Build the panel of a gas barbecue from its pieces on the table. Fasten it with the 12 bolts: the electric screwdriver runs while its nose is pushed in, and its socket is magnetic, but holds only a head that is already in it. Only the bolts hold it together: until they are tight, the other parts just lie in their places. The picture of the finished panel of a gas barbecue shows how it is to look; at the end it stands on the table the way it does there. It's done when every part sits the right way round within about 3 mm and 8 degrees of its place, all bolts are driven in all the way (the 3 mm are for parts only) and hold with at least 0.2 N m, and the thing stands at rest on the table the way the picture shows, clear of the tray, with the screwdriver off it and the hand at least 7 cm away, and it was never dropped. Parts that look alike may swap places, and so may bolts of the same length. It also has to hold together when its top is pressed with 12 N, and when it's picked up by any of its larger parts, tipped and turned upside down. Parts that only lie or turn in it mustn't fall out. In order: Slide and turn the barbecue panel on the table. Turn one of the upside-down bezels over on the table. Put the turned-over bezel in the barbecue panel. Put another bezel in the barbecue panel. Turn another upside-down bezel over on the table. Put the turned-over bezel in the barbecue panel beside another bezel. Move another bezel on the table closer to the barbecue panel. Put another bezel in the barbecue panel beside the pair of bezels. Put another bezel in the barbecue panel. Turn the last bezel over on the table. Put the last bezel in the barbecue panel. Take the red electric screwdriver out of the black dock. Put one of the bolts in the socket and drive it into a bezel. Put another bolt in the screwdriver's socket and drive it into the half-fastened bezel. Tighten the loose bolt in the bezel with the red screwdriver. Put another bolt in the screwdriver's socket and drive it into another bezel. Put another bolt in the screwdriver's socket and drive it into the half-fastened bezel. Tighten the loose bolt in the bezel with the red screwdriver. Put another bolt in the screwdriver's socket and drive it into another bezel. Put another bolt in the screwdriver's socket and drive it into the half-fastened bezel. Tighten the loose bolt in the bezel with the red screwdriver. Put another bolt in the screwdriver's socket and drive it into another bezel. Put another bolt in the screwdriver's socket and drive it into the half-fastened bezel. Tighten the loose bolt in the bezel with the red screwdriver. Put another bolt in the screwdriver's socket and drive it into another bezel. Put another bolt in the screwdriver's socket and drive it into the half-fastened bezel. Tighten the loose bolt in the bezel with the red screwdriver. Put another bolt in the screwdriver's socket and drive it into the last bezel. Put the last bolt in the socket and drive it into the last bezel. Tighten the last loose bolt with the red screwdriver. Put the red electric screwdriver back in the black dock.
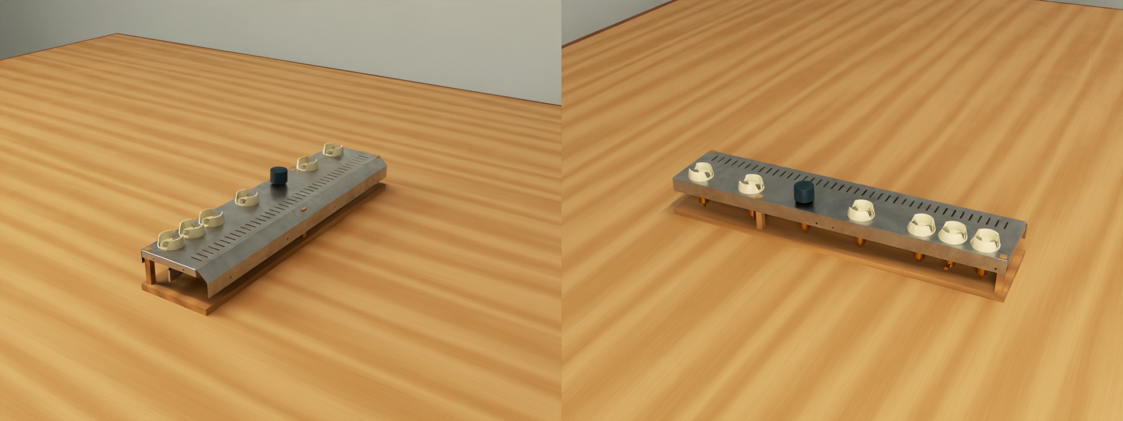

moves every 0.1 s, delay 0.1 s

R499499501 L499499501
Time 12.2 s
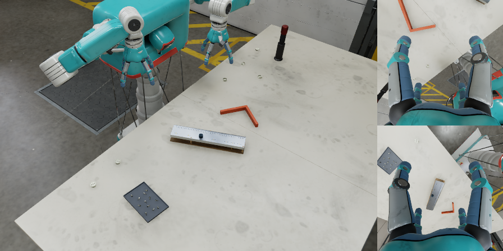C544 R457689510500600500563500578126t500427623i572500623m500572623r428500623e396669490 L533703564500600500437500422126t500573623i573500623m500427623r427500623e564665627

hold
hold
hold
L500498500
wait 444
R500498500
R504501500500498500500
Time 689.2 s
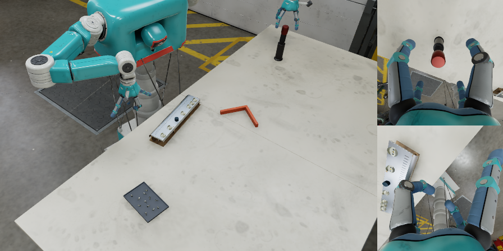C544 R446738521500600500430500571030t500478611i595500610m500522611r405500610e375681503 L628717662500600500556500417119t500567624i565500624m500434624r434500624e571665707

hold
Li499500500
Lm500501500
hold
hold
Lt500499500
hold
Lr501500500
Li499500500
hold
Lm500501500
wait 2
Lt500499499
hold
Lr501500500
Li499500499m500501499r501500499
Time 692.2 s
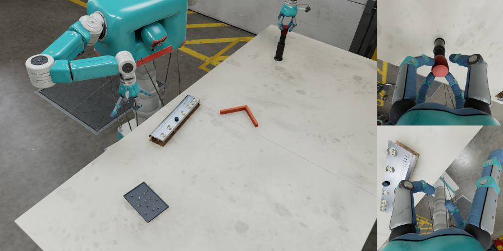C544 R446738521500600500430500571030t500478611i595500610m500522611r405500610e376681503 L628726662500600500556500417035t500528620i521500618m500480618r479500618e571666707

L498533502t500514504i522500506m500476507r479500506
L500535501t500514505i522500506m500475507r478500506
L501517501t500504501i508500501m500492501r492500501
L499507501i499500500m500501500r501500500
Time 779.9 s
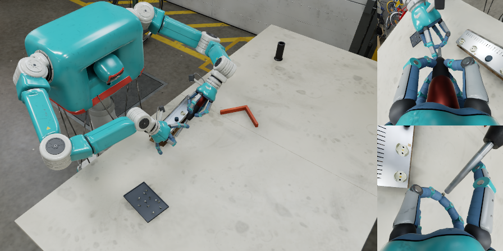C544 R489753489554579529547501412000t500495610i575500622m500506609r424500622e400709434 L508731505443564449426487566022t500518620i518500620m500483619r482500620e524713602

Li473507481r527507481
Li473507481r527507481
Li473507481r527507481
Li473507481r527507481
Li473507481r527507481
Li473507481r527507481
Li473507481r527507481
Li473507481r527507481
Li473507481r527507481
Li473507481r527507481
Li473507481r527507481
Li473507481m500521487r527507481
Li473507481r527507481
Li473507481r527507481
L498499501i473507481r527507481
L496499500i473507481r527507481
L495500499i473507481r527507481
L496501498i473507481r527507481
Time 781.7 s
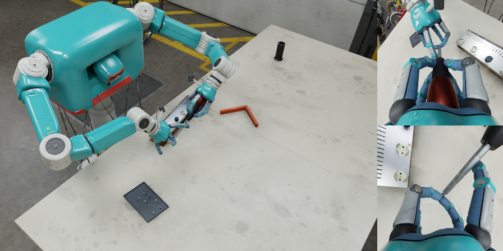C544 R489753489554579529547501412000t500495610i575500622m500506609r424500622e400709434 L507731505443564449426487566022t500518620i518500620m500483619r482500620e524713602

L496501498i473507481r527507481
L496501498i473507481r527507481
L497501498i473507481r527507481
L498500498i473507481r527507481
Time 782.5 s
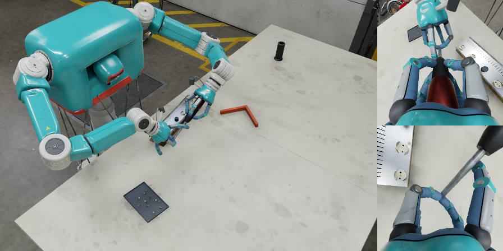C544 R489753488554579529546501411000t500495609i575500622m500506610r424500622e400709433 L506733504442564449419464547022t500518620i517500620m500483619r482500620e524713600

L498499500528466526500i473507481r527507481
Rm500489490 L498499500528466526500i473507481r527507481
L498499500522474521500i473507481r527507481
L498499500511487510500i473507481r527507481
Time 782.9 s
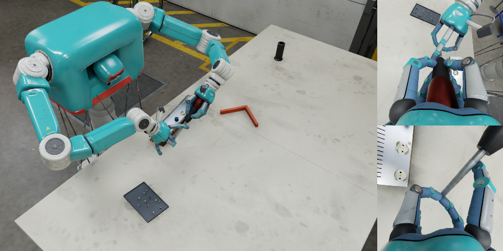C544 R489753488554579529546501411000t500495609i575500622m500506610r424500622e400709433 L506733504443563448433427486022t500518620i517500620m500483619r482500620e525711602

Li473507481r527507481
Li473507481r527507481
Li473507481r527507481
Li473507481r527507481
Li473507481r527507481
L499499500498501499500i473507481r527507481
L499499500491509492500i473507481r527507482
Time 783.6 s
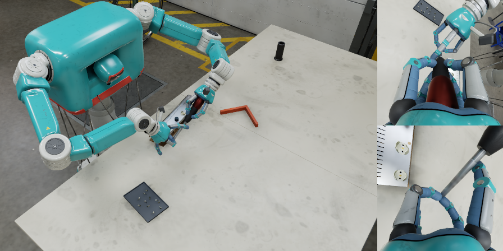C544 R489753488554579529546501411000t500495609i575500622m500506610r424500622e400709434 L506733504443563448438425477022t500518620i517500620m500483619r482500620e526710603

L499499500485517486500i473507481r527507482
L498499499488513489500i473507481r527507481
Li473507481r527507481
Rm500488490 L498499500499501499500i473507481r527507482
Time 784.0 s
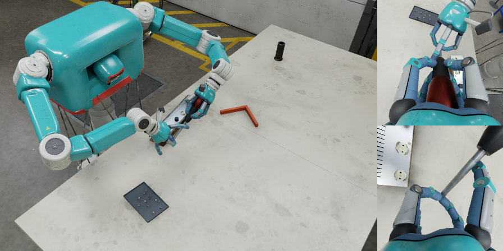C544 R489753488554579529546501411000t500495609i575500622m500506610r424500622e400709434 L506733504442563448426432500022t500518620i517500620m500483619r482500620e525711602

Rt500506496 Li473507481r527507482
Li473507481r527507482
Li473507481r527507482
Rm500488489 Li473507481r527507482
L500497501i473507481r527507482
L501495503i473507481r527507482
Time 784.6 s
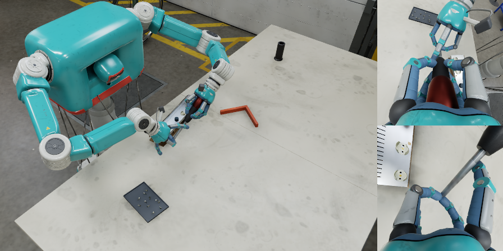C544 R489753488554579529546501411000t500495610i575500622m500506610r424500622e400709433 L506733504442563448426433501022t500518620i518500620m500483619r482500620e525711602

L502495504491510492500i473507481r527507482
L502495503478525480500i473507481r527507482
L501496502470534472500i473506481r527507482
L499497501468536470500i473506481r527507482
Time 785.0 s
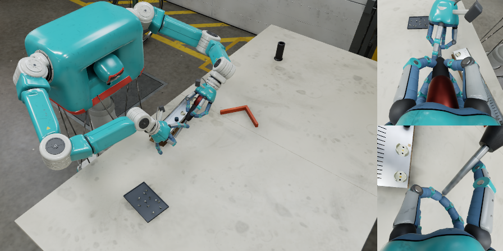C544 R489753489554579529547501412000t500495610i575500622m500506610r424500622e400709434 L507731505442563449419452533022t500518620i518500620m500483619r482500620e525712602

L497500501476527478500i473506481r527507482
L497501499489513490500i473506481r527507482
L497501498i473506481r527507482
L496500498i473506481r527507482
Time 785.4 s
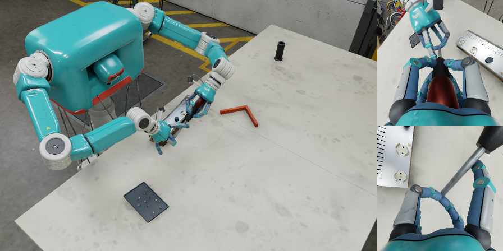C544 R489753489554579529547501412000t500495610i575500622m500506610r424500622e400709434 L506732505442564449427487567022t500518620i518500620m500483619r482500620e524714601

L497500499i473506481r527507482
L498500499i473506481r527507482
L499499499508491507500i473506481r527507482
L498499499519478518500i473506481r527507482
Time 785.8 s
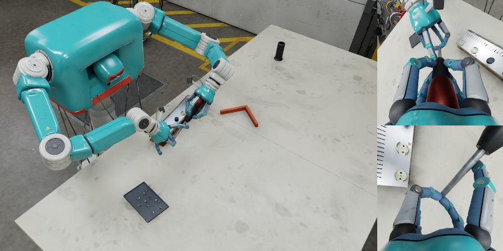C544 R489753489554579529546501411000t500495610i575500622m500506610r424500622e400709434 L506733504442564449426485565022t500518620i518500620m500483619r482500620e524714601

Rt500505496 L498499499526470524500i473506481r527507482
Rm500488488 L498499500529467526500i473506481r527507482
L498499500529466527500i473506481r527507482
L499499501528466527500i473506481r527507482
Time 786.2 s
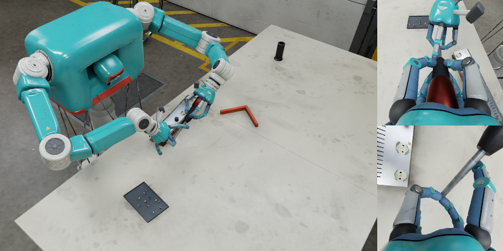C544 R489753488554579529546501411000t500495610i575500622m500506610r424500622e400709433 L506733504442564448421441515022t500518620i517500620m500483619r482500620e525712601

R500498502 L499499501521475520500i473506481r527507482e503493504
L499498500509489509500i473506481r527507482
Rt500506496m500487489 Lt500481489i473506481r527507482
R500497502 Li473506481r527507482
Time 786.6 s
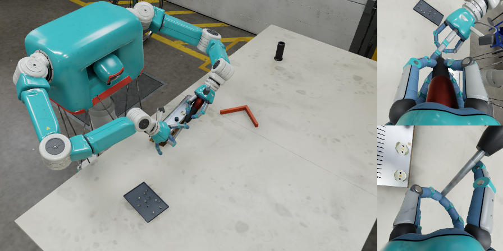C544 R489753489554579529547501411000t500495609i575500622m500506609r424500622e400709434 L506733504442563447438424477022t500518620i517500620m500483619r482500620e526710603

L498498500500500499500i473506481r527507482
Li473506481r527507482
Li473506481r527507482
L499499500i473506481r527507482
Li473506481r527507482
L499499500496504497500i473506481r527507482
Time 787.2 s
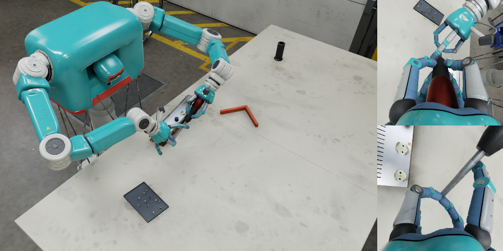C544 R489753489554579529547501411000t500495610i575500622m500506610r424500622e400709434 L506733504443563448438425477022t500518620i517500620m500483619r482500620e526710603

L499499500488513489500i473506481r527507482
L499499500485517486500i473506481r527507482
L498498500490511491500i473506481r527507482
Li473506481r527507482
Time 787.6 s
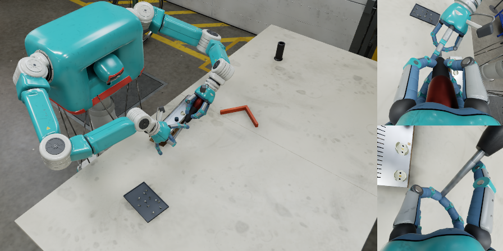C544 R489753489554579529546501411000t500495610i575500622m500506610r424500622e400709434 L506733504442563448428431496022t500518620i517500620m500483619r482500620e525711602

L499499500i473506481r527507482
L499499500i473506481r527506482
Li473506481r527506482
Li473506481r527506482
Rt500505496m500490492 Li473506481r527506482
Rt500502499m500496498 Li473506481r527506482
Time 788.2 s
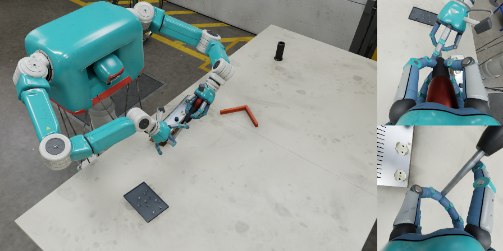C544 R489753489554579529546500411000t500495610i575500622m500506610r424500622e400709434 L506733504442563448426433501022t500518620i517500620m500483619r482500620e525711602

Rt500499500m500501500 Li473506481r527506482
Rt500498500m500502500 Li473506481r527506482
Rt500496500m500504500 Li473506481r527506482
Rt500496500 Li473506481r527506482
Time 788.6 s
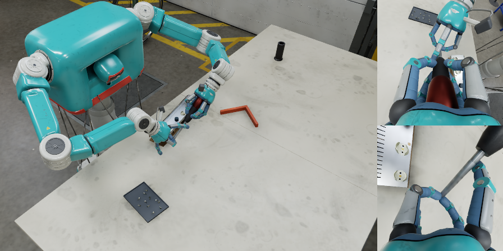C544 R489753489554579529547501411000t500494610i575500622m500507610r424500622e400709434 L506733504442563448426433501022t500518620i518500620m500483619r482500620e525711602

Rt500496500i503500499m500503500r497500499 Li473506481r527506482
Rt500498500 Li473506481m500522486r527506482
Ri502500499r498500499 Li473506481r527506482
L500497501i473506481r527506482
Rm500500499 L502495503i473506481r527506482
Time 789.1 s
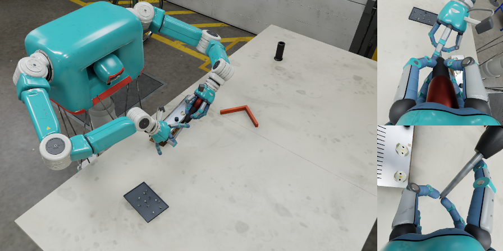C544 R489753489554579529547501412008t500489610i578500621m500511610r422500621e400709434 L506733504442563448426433501022t500518620i518500620m500483619r482500620e525711602

L505492506i473506481r527506482
Ri509500495m500500501r491500495 L508488508i473506481r527506482
Rt500499501i511500494r489500493 L510485510i473506481r527506482
Ri514500491r489500493 L510485510i473506481r527506482
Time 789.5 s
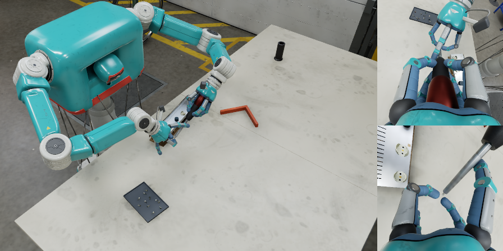C544 R489753489554579529547501412008t500489610i579500620m500511610r420500620e400709434 L508730506442563448426433501022t500518620i518500620m500483619r482500620e526710604

Ri511500492r491500493 L506490506i473506481r527506482
Rr492500494 L501495502i473506481r527506482
Ri504500496m500501500 Li473506481r527506482
Ri503500498 Li473506481r527506482
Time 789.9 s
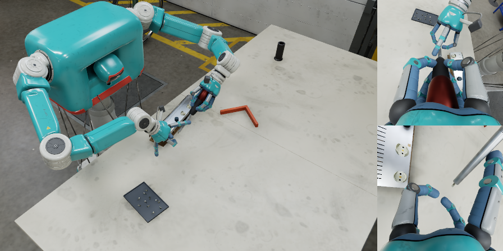C544 R489753489554579529547501412009t500489611i594500611m500511611r407500612e400709434 L511727508442563448426433501022t500518620i518500620m500483619r482500620e527708606

Rr499500499 Li473506481r527506482
Li473506481r527506482
Li473506481r527506482
Rr498500498 Li473506481r527506482
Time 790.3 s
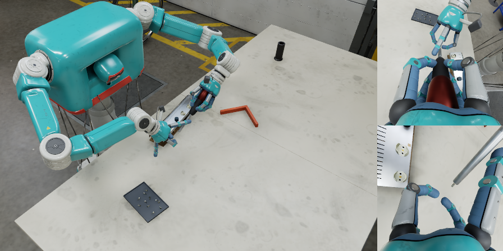C544 R489753489554579529547501412010t500489611i597500608m500512611r405500610e400709434 L511727508442563448426433501022t500518620i518500620m500483619r482500620e527708606

Li473506481r527506482
Li473506481r527506482
Li473506481r527506482
Li473506481r527506482
Li473506481r527506482
Li473506481r527506482
Li473506481r527506482
Li473506481r527506482
Li473506481r527506482
Li473506481r527506482
Li473506481r527506482
Li473506481r527506482
Li473506481r527506482
Li473506481r527506482
Li473506481r527506482
Li473506481r527506482
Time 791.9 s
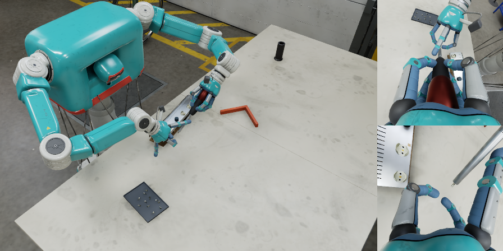C544 R489753489554579529547501412010t500489611i596500608m500512611r405500610e400709434 L511727508442563448426433501022t500518620i518500620m500483619r482500620e527708606

Li473506481r527506482
Li473506481r527506482
Li473506481r526506482
Li473506481r526506482
Li473506481r527506482
Li473506481r527506482
Li473506481r526506482
Li473506481r526506482
Li473506481r526506482
Li473506481r526506482
Li473506481r526506482
Li473506481r526506482
Li473506481r526506482
Li473506481r526506482
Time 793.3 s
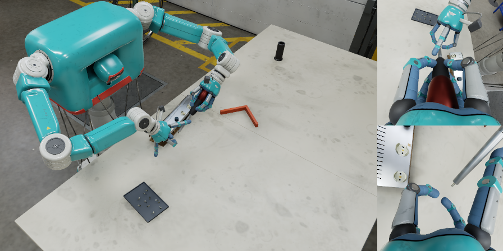C544 R489753489554579529547501412010t500489611i596500608m500512611r405500610e400709434 L511727508442563448426433501022t500518620i518500620m500483619r482500620e527708606

Li473506481r526506482
Li473506481r526506482
Li473506481r526506482
Li473506481r526506482
Li473506481r526506482
Li473506481r526506482
Li473506481r526506482
Li473506481r526506482
Li473506481r526506482
Li473506481r526506482
Li473506481r526506482
Li473506481r526506482
Li473506481r526506482
Li473506481r526506482
Li473506481r526506482
Li473506481r526506482
Li473506481r526506482
Li473506481r526506482
Li473506481r526506482
Li473506481r526506482
Li473506481r526506482
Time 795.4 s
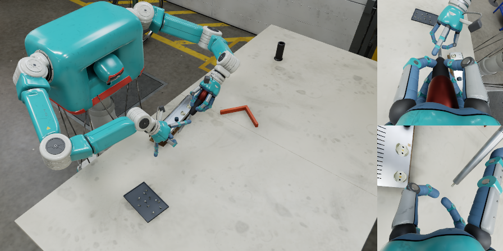C544 R489753489554579529547501412010t500489611i596500608m500512611r405500610e400709434 L511727508442563448426433501022t500518620i518500620m500483619r482500620e527708606

Li473506481r526506482
Li473506481r526506482
Li473506481r526506482
Li473506481r526506482
Li473506481r526506482
Li473506481r526506482
Li473506481r526506482
Li473506481r526506482
Li473506481r526506482
Li473506481r526506482
Li473506481r526506482
Li473506481r526506482
Li473506481r526506482
Li473506481r526506482
Li473506481r526506482
Li473506481r526506482
Li473506481r526506482
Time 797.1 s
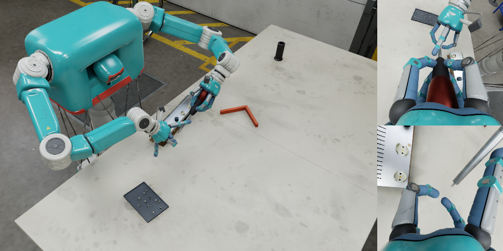C544 R489753489554579529547501412010t500489611i596500608m500512611r405500610e400709434 L511727508442563448426433501022t500518620i518500620m500483619r482500620e527708606

Li473506481r526506482
Li473506481m500523485r526506482
Li473506481r526506482
Li473506481r526506482
Li473506481r526506482
Li473506481r526506482
Li473506481r526506482
Li473506481r526506482
Li473506481r526506482
Li473506481r526506482
Li473506481r526506482
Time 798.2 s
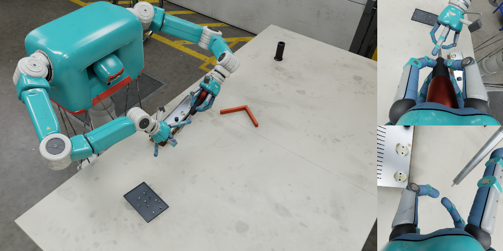C544 R489753489554579529547501412010t500489611i596500608m500512611r405500610e400709434 L511727508442563448426433501022t500518620i518500620m500483619r482500620e527708606

Li473506481r526506482
Li473506481r526506482
Li473506481r526506482
Li473506481r526506482
Li473506481r526506482
R498498499 L501496502i473506481r526506482
R495496497m500499500r498500498 L502494504500500499500i473506481r526506482
R491495491498500501500 L504491510500501497500i473506481r526506482
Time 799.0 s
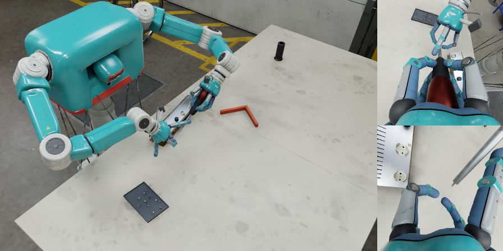C544 R489753489554579529547501412010t500489611i596500608m500512611r405500610e400708434 L511727509442563448426433501022t500518620i518500620m500483619r482500620e527708606

R488495483497500503500t500501500 L505488517500503494500i473506481r526506482
R485497475495499505500t500502499m500498499r499500499 L504486524501506489500i473506481r526506482
R481500469493498507500t500501500m500499500r498500498 L501485530502510484500i473506481r526506482
R479503464491498509500t500501499m500498499r498500498 L498486533503512482500i473506481r526506482
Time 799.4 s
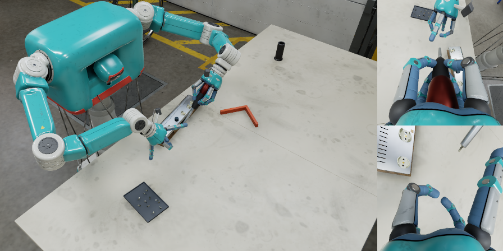C544 R484752481550582526547499412008t500489611i596500608m500511611r406500610e395705430 L513723515446569451420440504022t500518620i518500620m500483619r482500620e528703610

R479505460490499510500t500503498i498500502m500495497r500500499 L497489534504514480500i473506481r526506482
R479507459490499510500t500505497i494500505m500492495r503500503 L497492535505516480500i473506481r526506482
R478509459490498511500t500505497i493500505m500492495r505500504 L495495536506516481500i473506481r526506483
R478510459490498511500t500498502i502500498m500503503r497500497 L494498537507517481500i473506481r526506483
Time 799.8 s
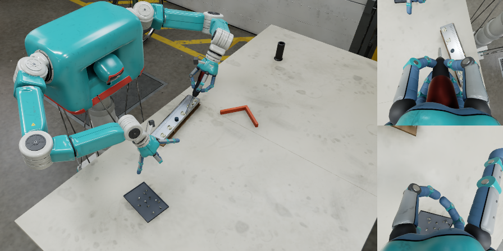C544 R475755464538592514550493414000t500493609i594500610m500506608r408500612e389698426 L513719530460585465408465520022t500518620i518500620m500483619r482500620e530694618

R478511461490498510500t500497503m500504504 L495501537508517482500i473506481r526506482
R478512462490498510500r494500495 L494503536508518483500i473506481r526506482
R480513461490498511500 L494504534509518484500i473506481r526506483
R482512465491498510500 L494506530509517486500i473506481r526506483
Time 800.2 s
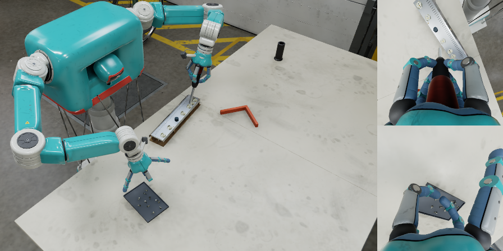C544 R465761446522597501554489417003t500491611i596500609m500508611r406500610e385694424 L511721547479596483410488542022t500518620i518500620m500483619r482500620e529688625

R485511470493499508500 L494508526509515488500i473506481r526506483
R489508478495499506500 L495507521507511491500i473506481r526506483
R493505486496499504500 L497504513505507494500i473506481r526506483
R497502493497500502500 L499502507503504497500i473506481r526506483
